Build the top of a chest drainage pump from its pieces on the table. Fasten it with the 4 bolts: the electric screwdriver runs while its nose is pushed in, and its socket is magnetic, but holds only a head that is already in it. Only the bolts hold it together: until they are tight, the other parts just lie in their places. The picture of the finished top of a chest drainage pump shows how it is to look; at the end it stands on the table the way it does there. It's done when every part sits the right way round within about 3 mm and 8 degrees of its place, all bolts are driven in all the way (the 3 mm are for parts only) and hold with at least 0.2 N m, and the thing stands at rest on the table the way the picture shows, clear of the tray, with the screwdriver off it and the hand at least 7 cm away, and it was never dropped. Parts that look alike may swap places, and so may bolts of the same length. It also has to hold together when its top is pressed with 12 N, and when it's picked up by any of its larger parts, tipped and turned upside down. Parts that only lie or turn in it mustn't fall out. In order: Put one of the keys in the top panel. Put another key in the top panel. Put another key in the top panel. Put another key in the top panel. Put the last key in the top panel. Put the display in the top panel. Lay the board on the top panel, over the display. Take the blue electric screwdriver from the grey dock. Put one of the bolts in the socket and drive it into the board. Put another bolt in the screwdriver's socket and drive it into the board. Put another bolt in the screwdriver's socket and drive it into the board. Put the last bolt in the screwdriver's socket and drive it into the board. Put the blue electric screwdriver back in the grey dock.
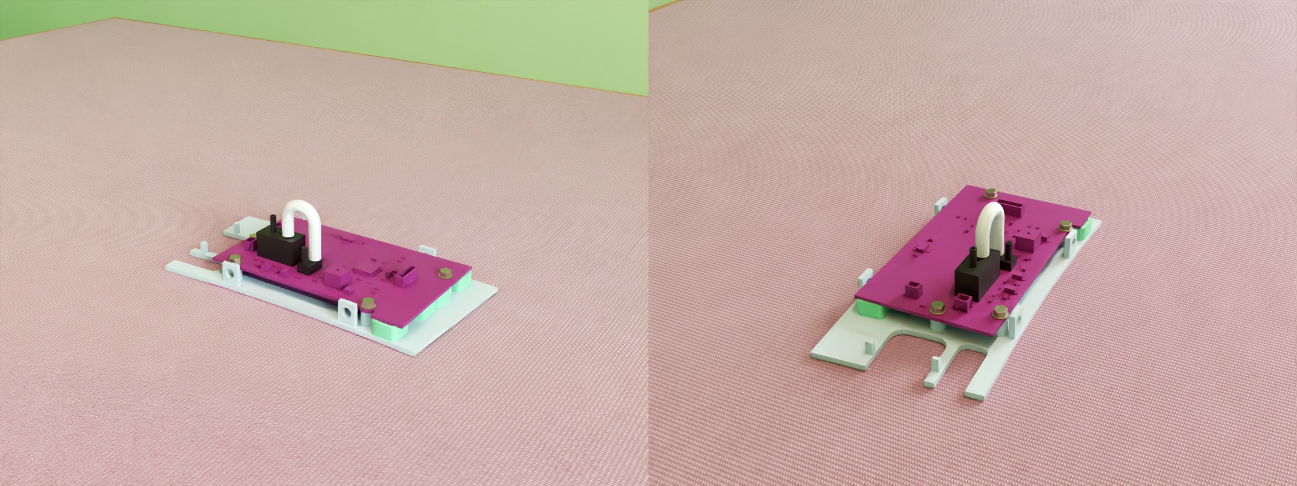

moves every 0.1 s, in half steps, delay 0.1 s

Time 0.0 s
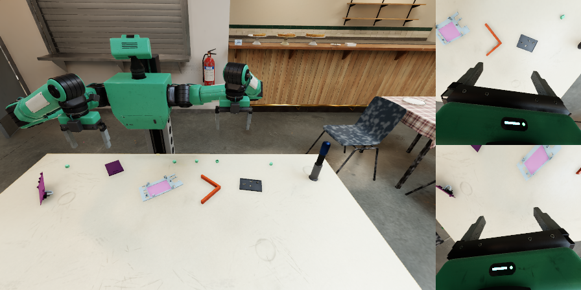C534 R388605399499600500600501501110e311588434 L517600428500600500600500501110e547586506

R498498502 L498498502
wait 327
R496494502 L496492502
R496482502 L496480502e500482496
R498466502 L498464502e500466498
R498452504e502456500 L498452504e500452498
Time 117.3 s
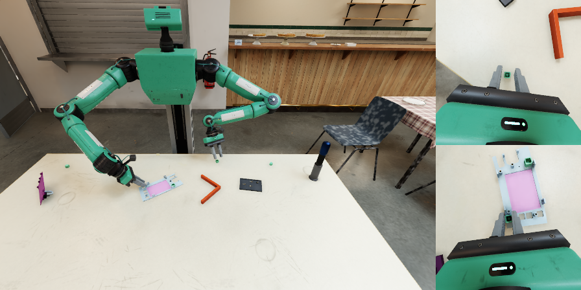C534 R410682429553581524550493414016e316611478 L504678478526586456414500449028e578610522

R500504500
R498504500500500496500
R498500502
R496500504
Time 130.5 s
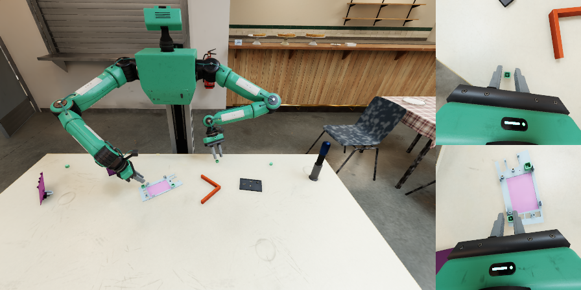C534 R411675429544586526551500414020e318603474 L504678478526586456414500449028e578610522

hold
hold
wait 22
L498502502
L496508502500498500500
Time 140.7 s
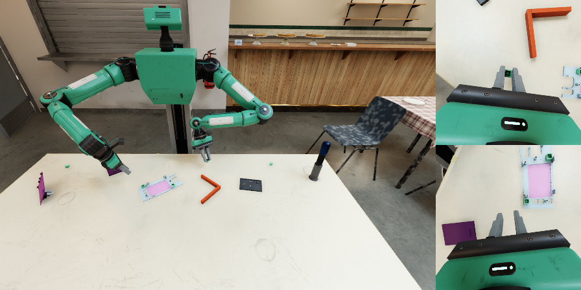C534 R390667436537589526564496424025e304597482 L487675466529586457416501446016e564619505

R405508529492476505500e452484540 L424492436498502502500
R407506529492476505500 L422492434e426512436
R406502527492476505500 L420494436500502500500
R404502525492474505500 L418496437500502500500
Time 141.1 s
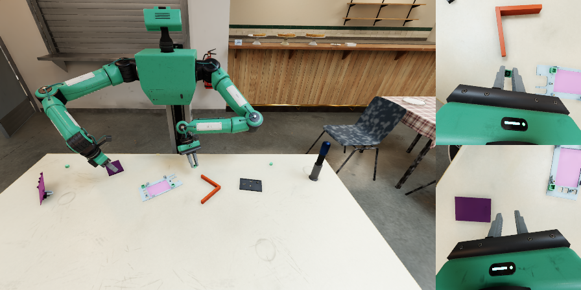C534 R370668442530592526577494436028e293594492 L470674452528586457416500446016e549624492

R402508527494474505500 L421498438
R403512531494476505500 L423496440
R401512533494476505500 L425498440
R397510532495474507500 L423500438498502500500
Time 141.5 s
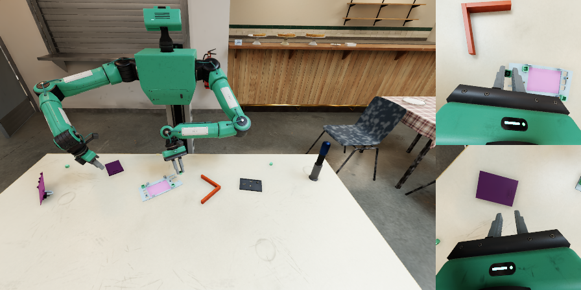C534 R350670447522594526587493451028e284591502 L454674439528586457415501447016e532625481

R399506531495474507500e471482548 L420500436
R403506529494476505500 L418500437498504502500
R405506529496476504500 L420500436
R407506529497476506500 L423500438
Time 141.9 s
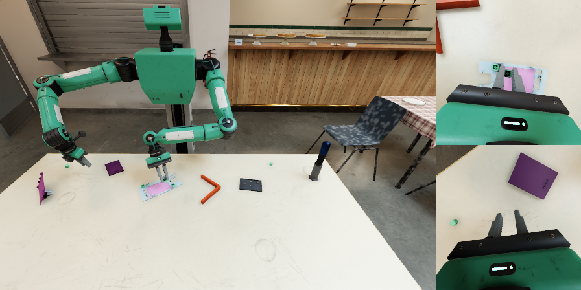C534 R328672453514595526595494468028e277587514 L436674426527586456415501448016e514624474

R405504529497474506500 L429502442
R403504529499474506500 L440510448500502500500
R407506529498476504500 L457518461
R410508526498476504500 L473524473
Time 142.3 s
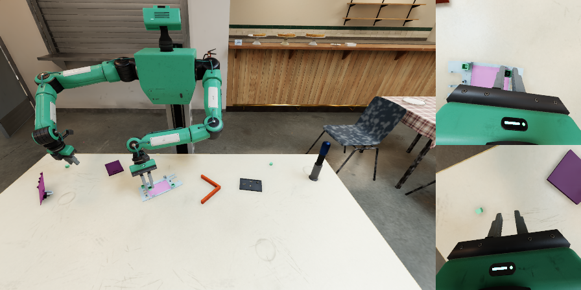C534 R308674459506596527599498486028e273585524 L422676414527586457414501449016e496622470

R422510523498480504500 L486522485
R442512519498486504500 L495518494
R465514514498490504500 L500510500
R485514508
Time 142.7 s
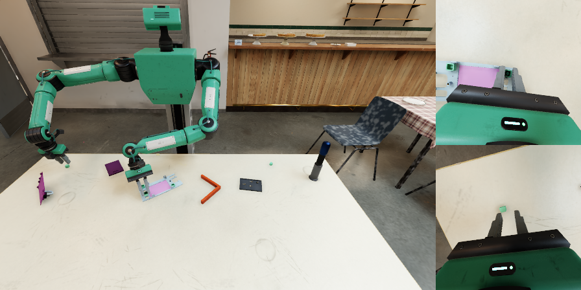C534 R293677463500597526600500499028e271584531 L419681411527586456414501449016e490623470

R498508504
hold
hold
hold
hold
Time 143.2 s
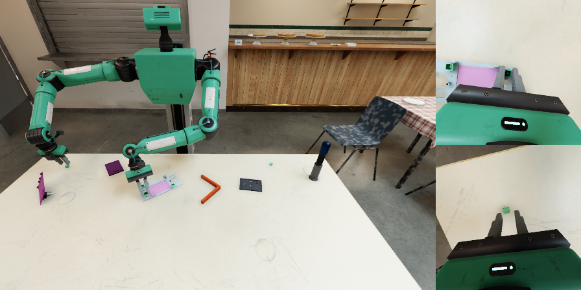C534 R292679464499597526600501501028e271584531 L419681411527586456414501449016e490623471

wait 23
L502500502502500500500
L504502500506500499500
L506504497512500499500
L506506495518500496500
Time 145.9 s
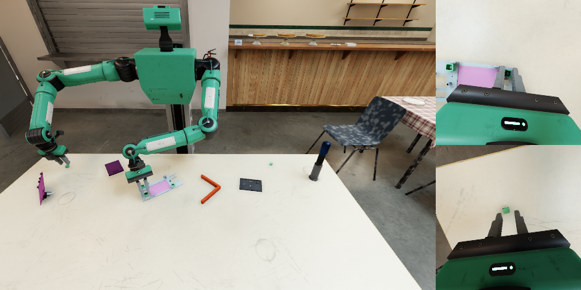C534 R292679464499597526600501501028e271584531 L419681411527587458414502449016e490623471

L504508498520500496500
L500506504520500496500
L503506506514500496500
L500504504
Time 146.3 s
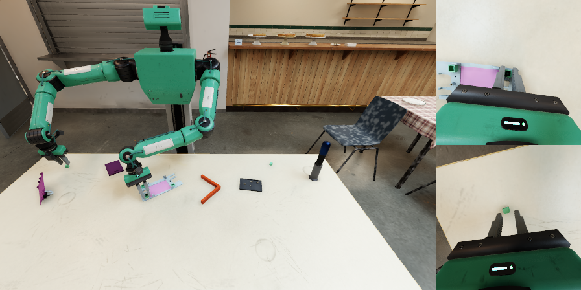C534 R292679464499597526600500501028e271584531 L420683410530591471414512450016e485622470

L500502500502500500500
hold
L502498498
L502498498496500500500
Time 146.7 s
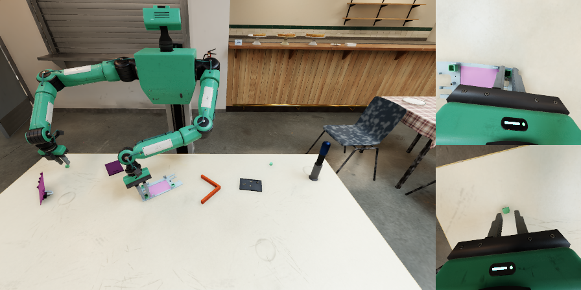C534 R292679464499597526600501501028e271584531 L419684410530591473414514450016e484622470

L502498500488500503500
L502500502480500504500
L502500504476500505500
L503500506478500504500
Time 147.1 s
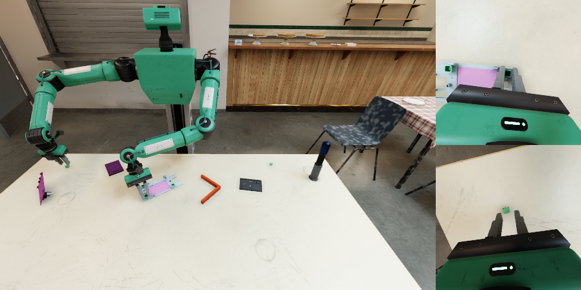C534 R292679464499597526600500501028e271584531 L419684409529589466414508449016e486623470

L503500506487500506500
L503502506494500503500
L502502504498500500500
hold
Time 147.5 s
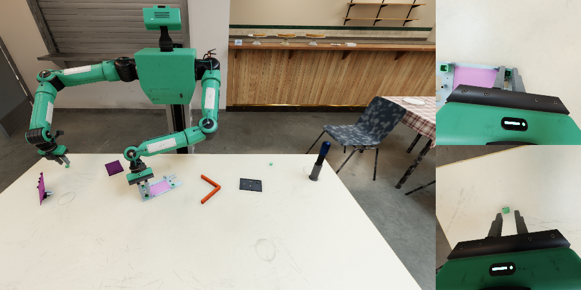C534 R292679464499597526600501501028e271584531 L419684410526586456414500449016e490624471

hold
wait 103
L502500502
hold
L502498504500500500515
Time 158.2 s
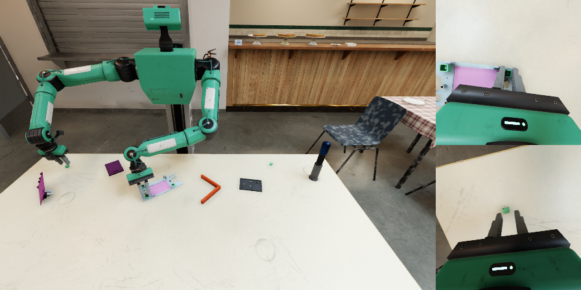C534 R292679464499597526600501501028e271584531 L420685410527586456414500449016e490625471

L502498504500500500503
L502498502
L502496502
L502490502
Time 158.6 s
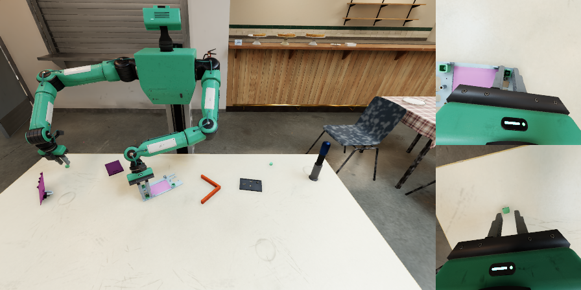C534 R292679464499597526600501501028e271584531 L420685410527586456414501449019e490625471

L502480502
L502470500
L502460502
L502456504
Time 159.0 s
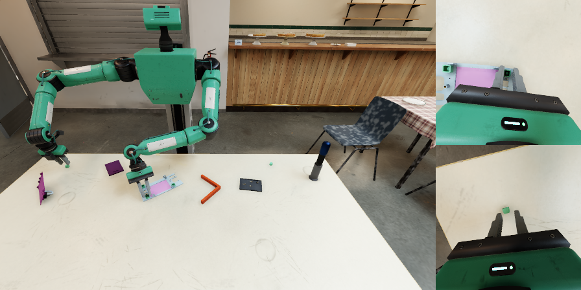C534 R292679464499597526600500501028e271584531 L420682410527586456414500449019e491623471

L502458502
L502466500
hold
L502494502
